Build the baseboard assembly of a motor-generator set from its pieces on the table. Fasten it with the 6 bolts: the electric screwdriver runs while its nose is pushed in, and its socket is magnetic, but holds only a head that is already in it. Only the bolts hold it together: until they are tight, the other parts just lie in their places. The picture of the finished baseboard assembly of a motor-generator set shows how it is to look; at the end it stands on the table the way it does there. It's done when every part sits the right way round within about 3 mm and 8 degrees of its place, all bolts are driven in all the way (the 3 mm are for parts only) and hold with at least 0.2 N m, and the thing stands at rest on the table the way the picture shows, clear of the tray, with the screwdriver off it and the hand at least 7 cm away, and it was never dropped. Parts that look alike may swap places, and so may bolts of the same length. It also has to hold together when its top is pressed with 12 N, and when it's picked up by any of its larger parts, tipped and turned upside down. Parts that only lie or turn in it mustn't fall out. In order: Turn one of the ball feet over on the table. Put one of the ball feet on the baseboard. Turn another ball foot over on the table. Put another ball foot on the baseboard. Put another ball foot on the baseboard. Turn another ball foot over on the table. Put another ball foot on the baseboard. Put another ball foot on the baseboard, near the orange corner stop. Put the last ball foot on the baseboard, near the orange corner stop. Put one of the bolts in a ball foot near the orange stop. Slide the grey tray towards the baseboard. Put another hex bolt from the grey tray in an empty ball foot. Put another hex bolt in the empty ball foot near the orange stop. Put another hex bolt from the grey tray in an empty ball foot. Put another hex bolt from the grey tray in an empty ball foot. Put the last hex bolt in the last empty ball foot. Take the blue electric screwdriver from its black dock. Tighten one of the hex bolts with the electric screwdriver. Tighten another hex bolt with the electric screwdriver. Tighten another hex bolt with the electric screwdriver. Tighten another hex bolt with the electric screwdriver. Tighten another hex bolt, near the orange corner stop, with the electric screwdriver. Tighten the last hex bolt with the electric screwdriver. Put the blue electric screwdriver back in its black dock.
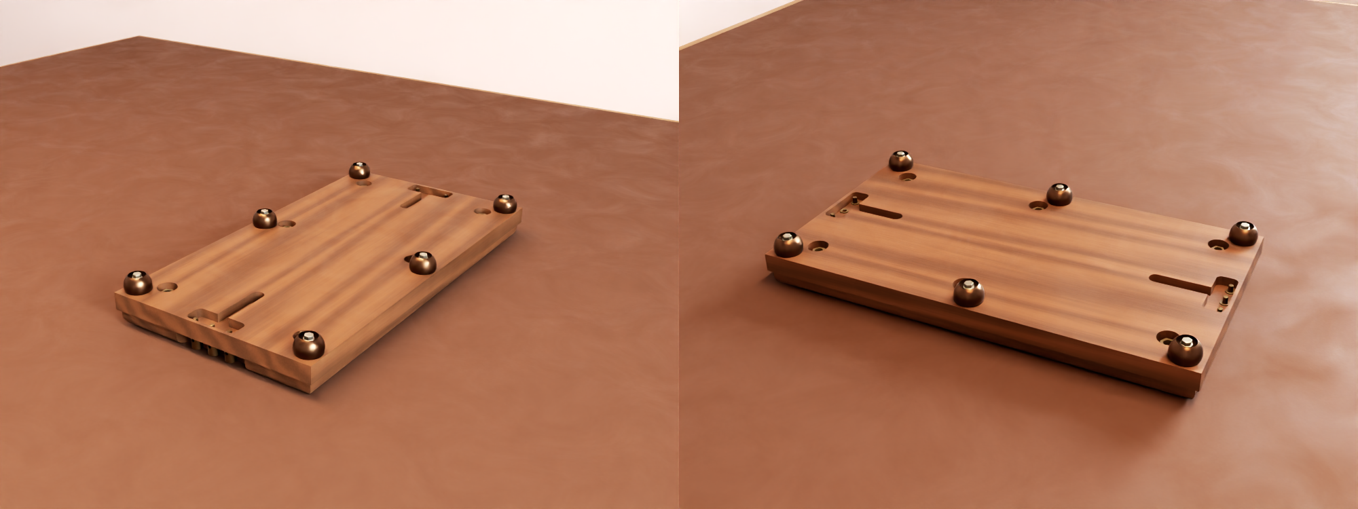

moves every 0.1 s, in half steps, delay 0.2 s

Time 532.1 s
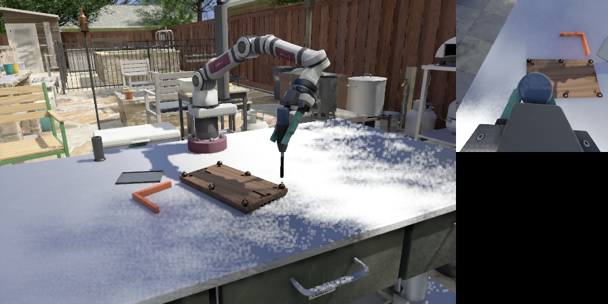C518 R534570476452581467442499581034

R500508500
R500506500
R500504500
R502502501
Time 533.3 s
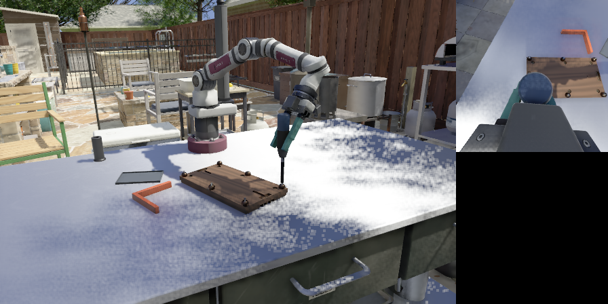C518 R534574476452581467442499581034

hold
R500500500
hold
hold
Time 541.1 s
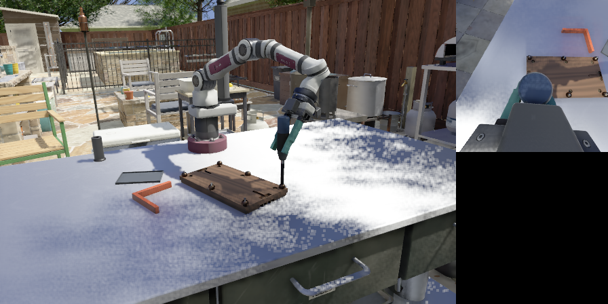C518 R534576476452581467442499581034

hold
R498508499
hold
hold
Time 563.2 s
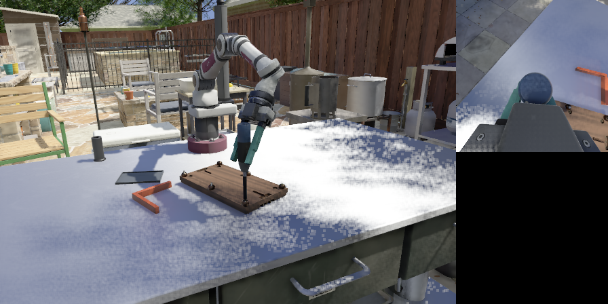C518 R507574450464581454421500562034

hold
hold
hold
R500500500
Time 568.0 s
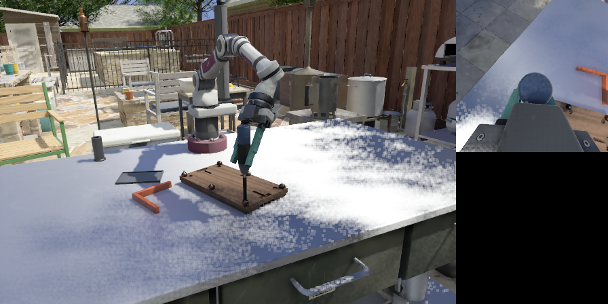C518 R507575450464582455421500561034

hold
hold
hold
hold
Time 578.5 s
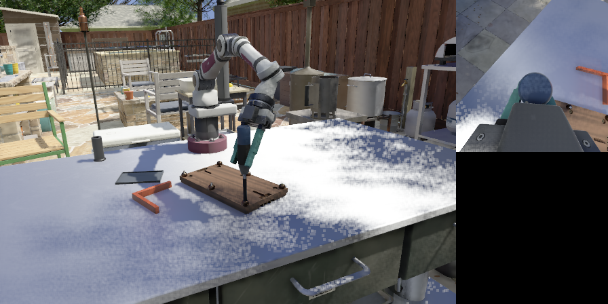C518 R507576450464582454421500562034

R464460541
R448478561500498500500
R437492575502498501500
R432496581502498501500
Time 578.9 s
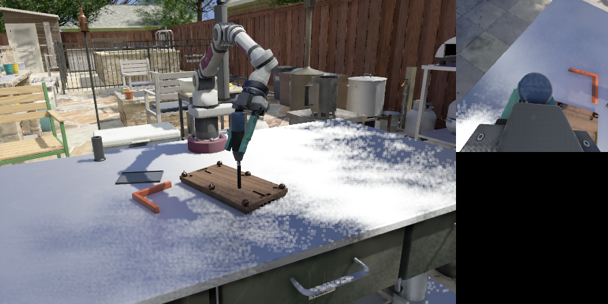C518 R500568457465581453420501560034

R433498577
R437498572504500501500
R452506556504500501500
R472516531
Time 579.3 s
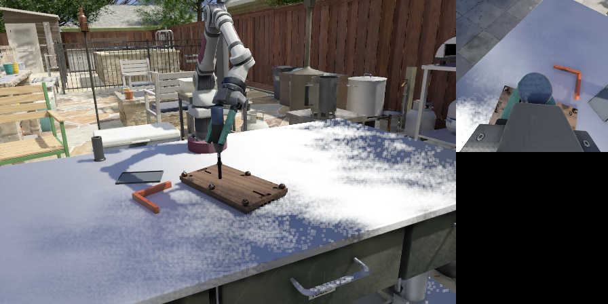C518 R487567473466581452419501559034

R488516511
R497508503
hold
hold
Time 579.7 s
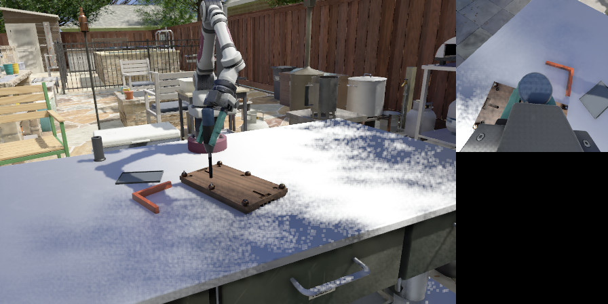C518 R484570477466581453419500559034

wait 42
R500502500
R500508500
R500512500
R503512500
R503510500
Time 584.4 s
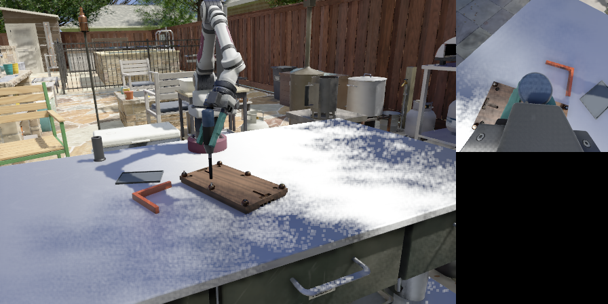C518 R484571477466581453419500559034

R500506500
R499504502
R499502502
R500502500
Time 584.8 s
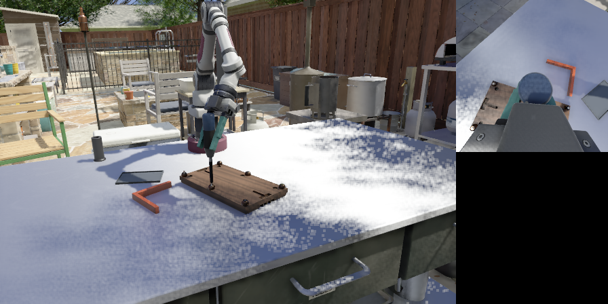C518 R484573477466581453419500559034

hold
R500500500
hold
R500502500
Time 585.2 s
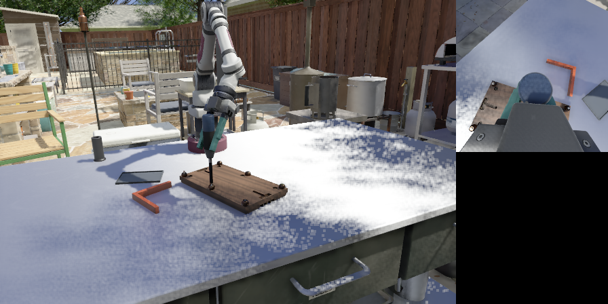C518 R484574477466581453419500559034

hold
R499502502
hold
R499498502
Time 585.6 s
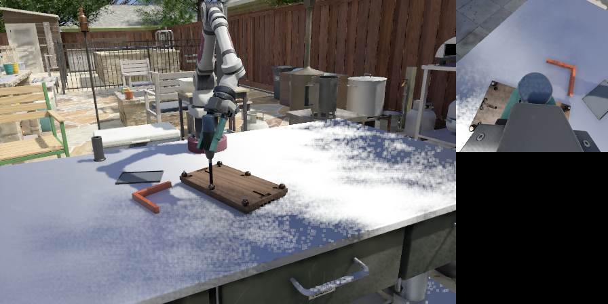C518 R484574477466581453419500559034

hold
R500500500
hold
R500500500
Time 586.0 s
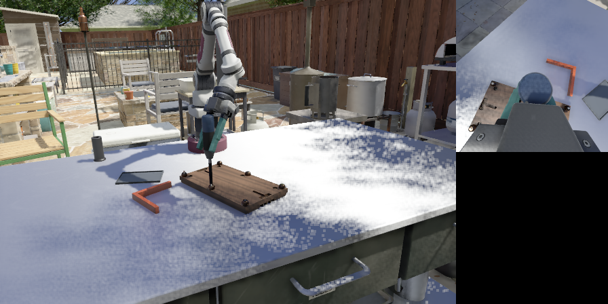C518 R483574477466581453419500559034

hold
hold
hold
hold
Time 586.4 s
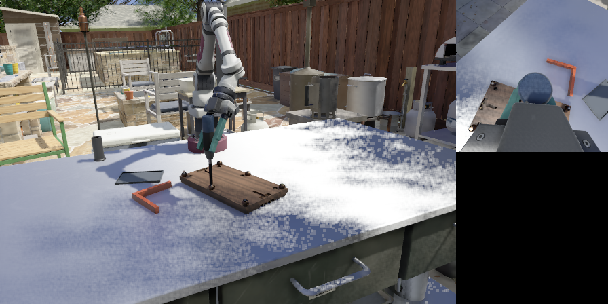C518 R483574477466582453419500559034

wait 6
R501498498
hold
hold
hold
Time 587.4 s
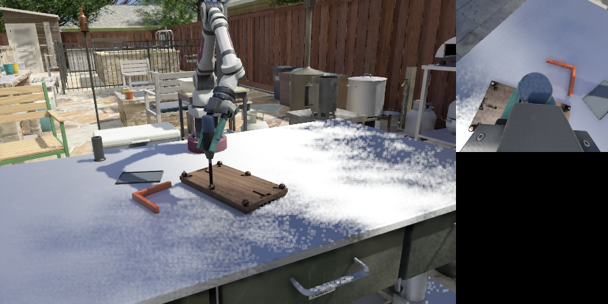C518 R484574477466582453419500559034

R500500500
hold
R500502500
R500504500
R500506500
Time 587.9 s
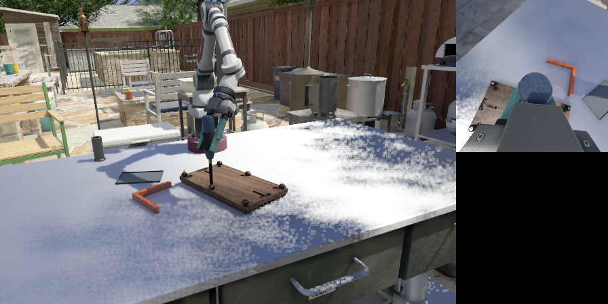C518 R484574477466582453419500559034

R500506500
R498508499
R498508499
hold
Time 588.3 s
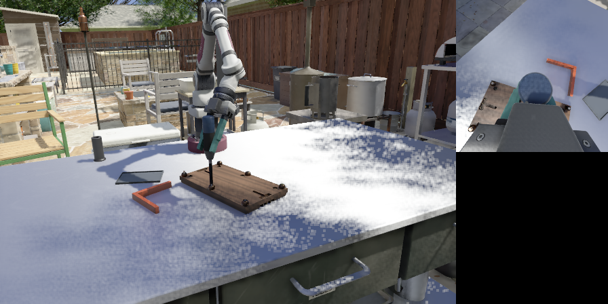C518 R484575477466581453419500559034

R500506500
hold
hold
hold
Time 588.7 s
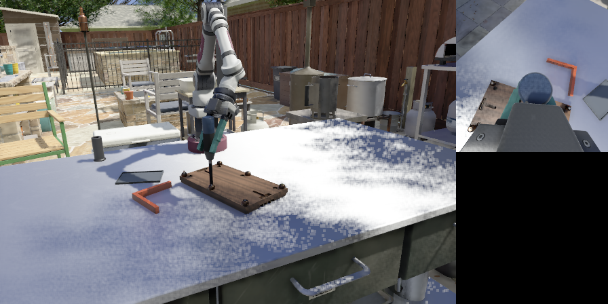C518 R484575477466582453419500559034

hold
hold
hold
hold
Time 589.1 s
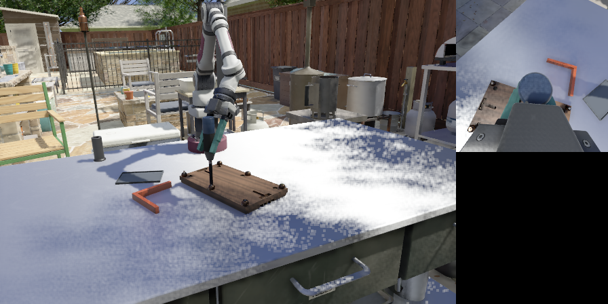C518 R484575477466582453419500559034

hold
R500502500
R500498500
R500498500
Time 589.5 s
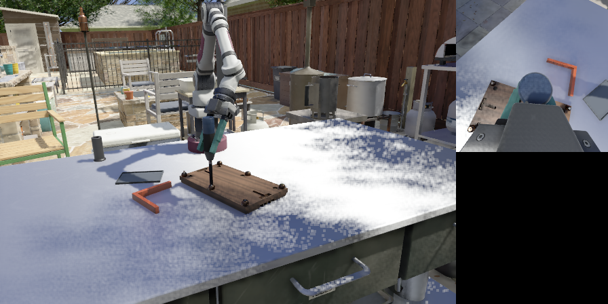C518 R484575477466582453419500559034

R500498500
hold
hold
hold
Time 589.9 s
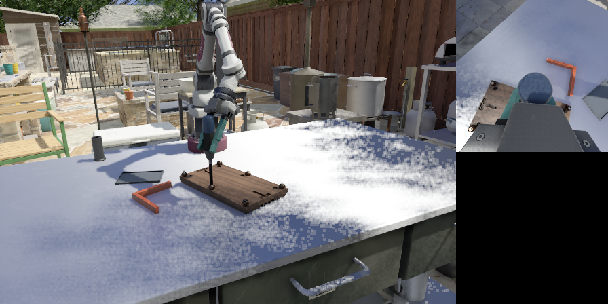C518 R484575477466581453419500559034

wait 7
R500500500
R500504500
R500506500
R500510500
hold
hold
R498506499
hold
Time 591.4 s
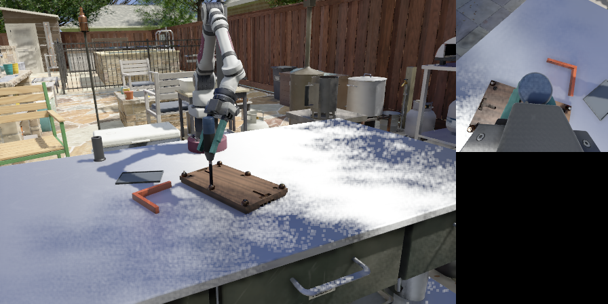C518 R484576477465581453419499559034

hold
hold
R500506500
hold
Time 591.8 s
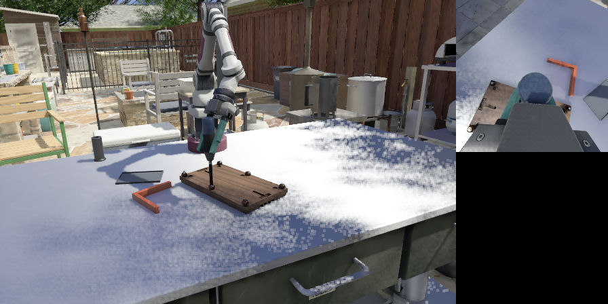C518 R484576477466582453419500559034

hold
hold
hold
hold
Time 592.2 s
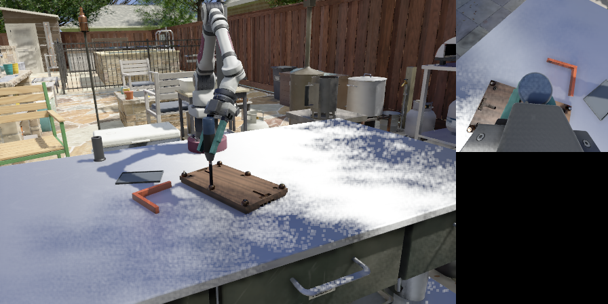C518 R484576477465581453419499559034

R500506500
R498506499
R498506499
R498506499
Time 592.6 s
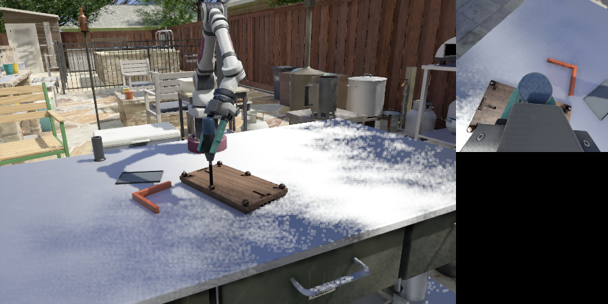C518 R484576477465581453419499559034

hold
hold
hold
R500506500
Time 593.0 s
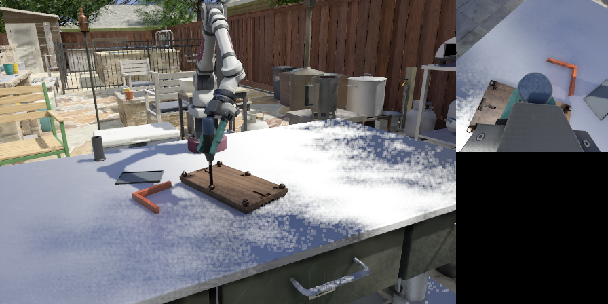C518 R484576477466582454419500559034

hold
hold
hold
hold
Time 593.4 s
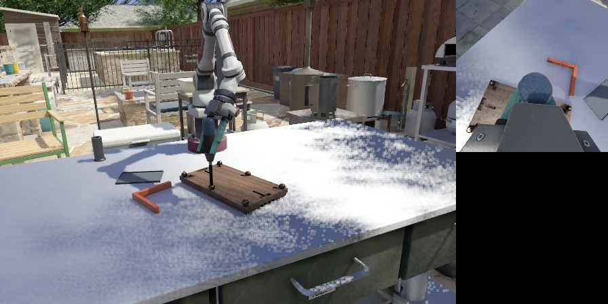C518 R484576477465581453419499559034

R498506499
hold
hold
R500506500
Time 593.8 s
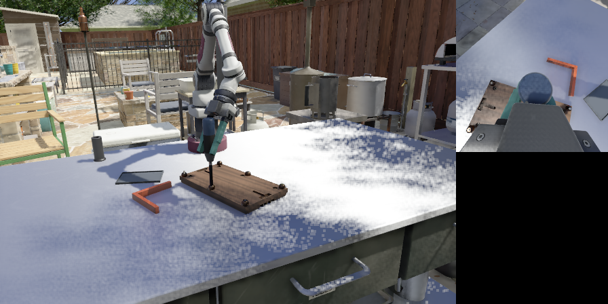C518 R484576477466582454419499559034

hold
hold
R498506499
hold
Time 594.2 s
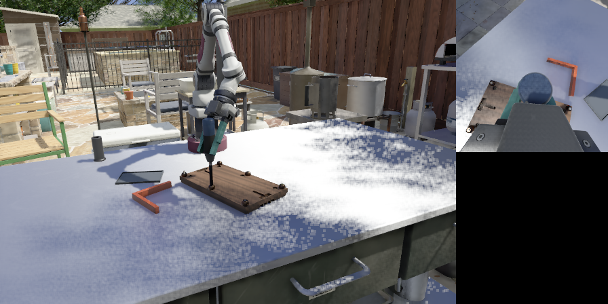C518 R484577477465581453419499559034

hold
hold
hold
hold
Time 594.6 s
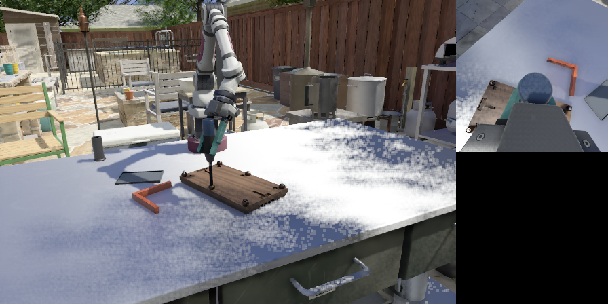C518 R484577477466582454419499559034

hold
hold
hold
hold
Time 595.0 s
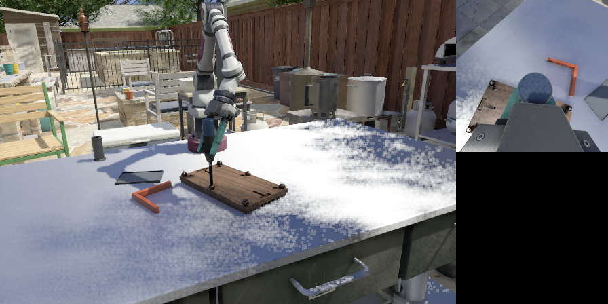C518 R484577477466582453419499559034

R498504499
R498500499
R498498499
R498498499
hold
R500500500
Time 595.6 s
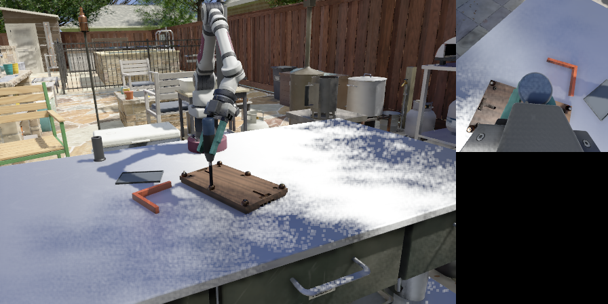C518 R484576477466582454419500559034

hold
hold
hold
hold
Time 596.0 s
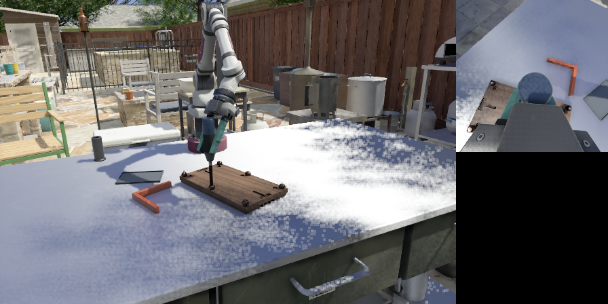C518 R484576477466582453419500559034

hold
hold
hold
hold
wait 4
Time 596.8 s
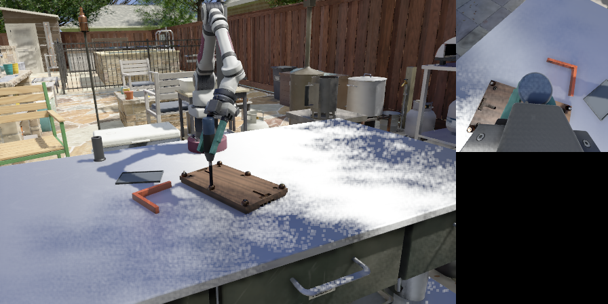C518 R484576477466582453419500559034

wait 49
R498500499
R498490499
R499476502
R488458511499504502500
R474452525497510503500
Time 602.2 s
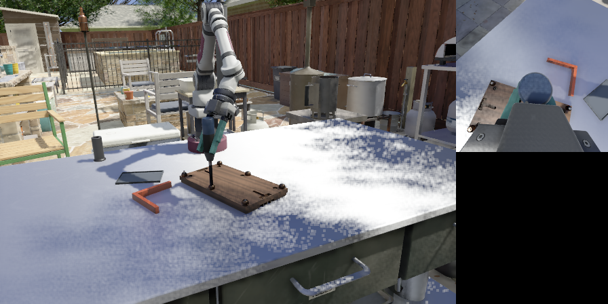C518 R484575477466582454419500559034

R454462550499518502500
R438482571500526500500
R429494581502530501500
R428498583502534501500
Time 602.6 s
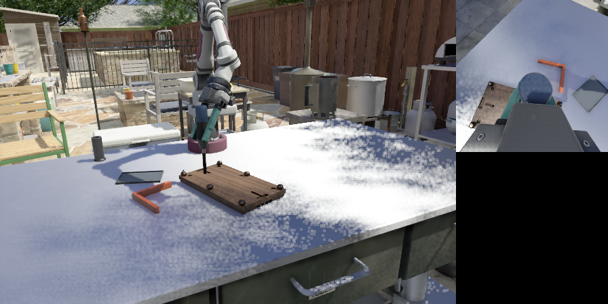C518 R477568484462581456424501565034

R433498577502534501500
R440500567502532501500
R459508547502522501500
R480516525502512501500
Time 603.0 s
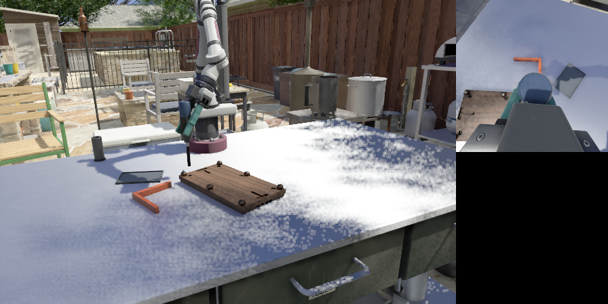C518 R463567500453581465441501581034

R494514508
R499506502500502500500
hold
R502498501
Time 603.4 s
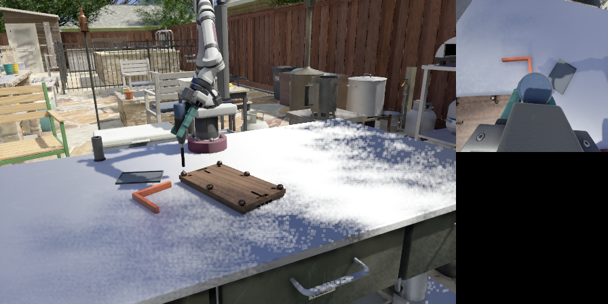C518 R459570504450581470447500585034

hold
hold
hold
hold
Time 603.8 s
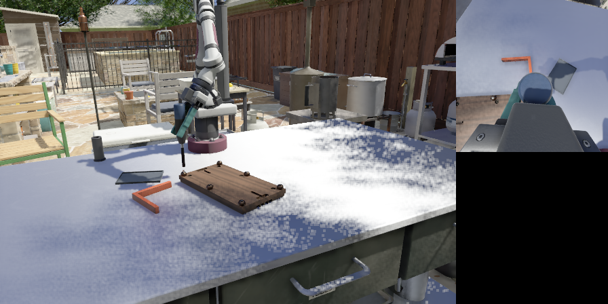C518 R459570505450581469447500585034

hold
hold
hold
hold
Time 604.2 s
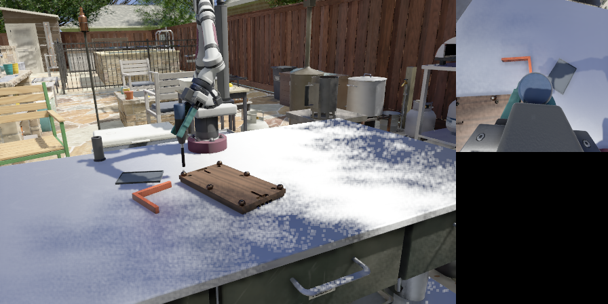C518 R459570505450581469447500585034

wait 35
R499500504
R497506510
R496510512
R498510509
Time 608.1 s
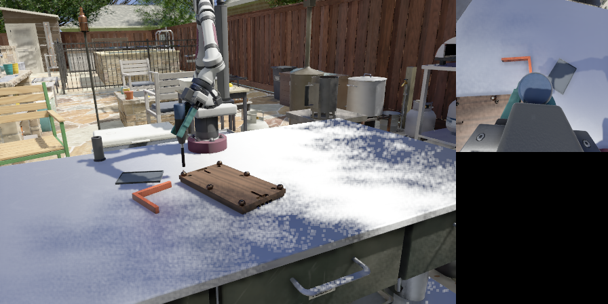C518 R459570505450581469447500585034

R500508503
R500506500
R500504500
R500502500
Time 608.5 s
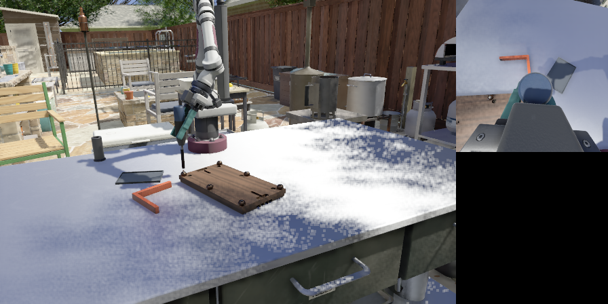C518 R458573506450581469447500585034

R500502500
R500502500
hold
R502500501
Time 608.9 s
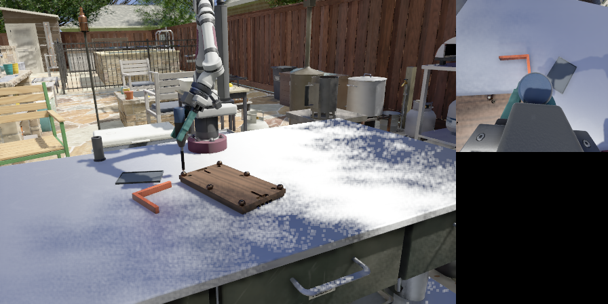C518 R458573506450581469447500585034

hold
R500500500
R498500499
hold
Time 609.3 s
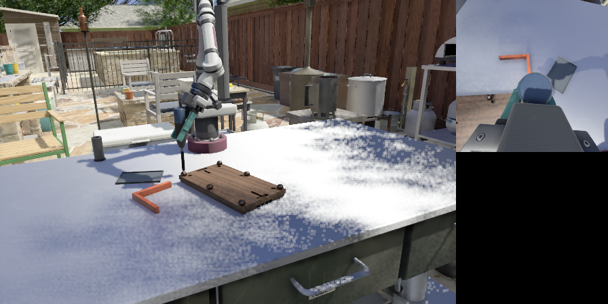C518 R458574506450581469447500585034

R498500499
hold
hold
hold
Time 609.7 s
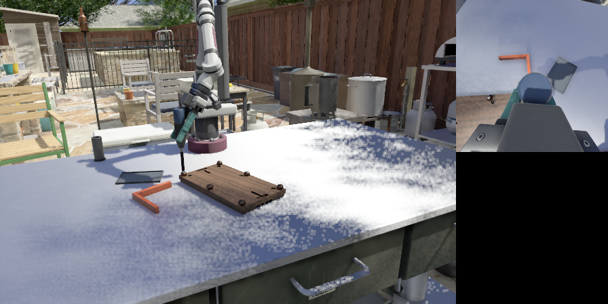C518 R458574506450581470447500585034

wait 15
R502500501
R502502501
R500502500
R498504499
R498506499
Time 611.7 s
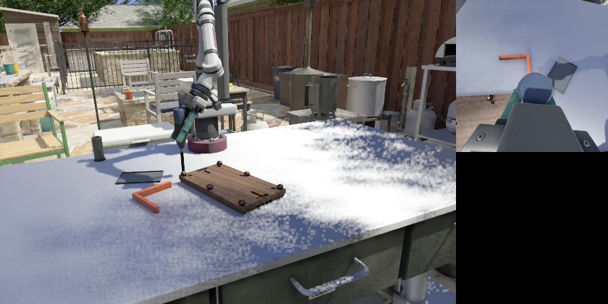C518 R458574506450581469447500585034

R500508500
hold
R500506500
hold
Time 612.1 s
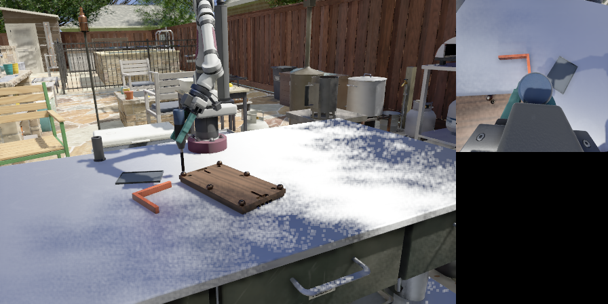C518 R458575506450581470447500585034

hold
hold
hold
hold
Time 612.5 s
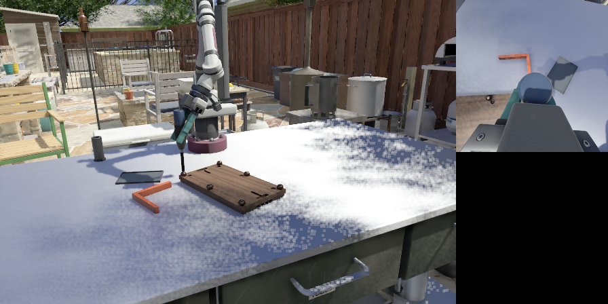C518 R458575506450581469447500585034

R498506499
hold
R500504500
R500502500
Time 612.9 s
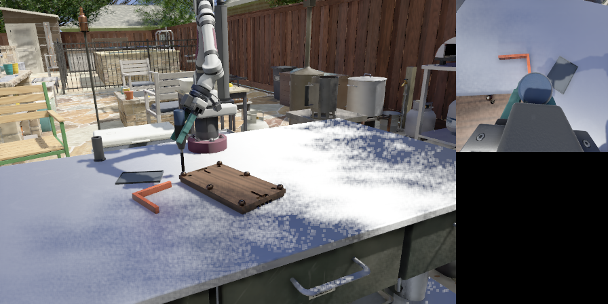C518 R458575506451581470447500585034

R500498500
R500498500
R500498500
R500498500
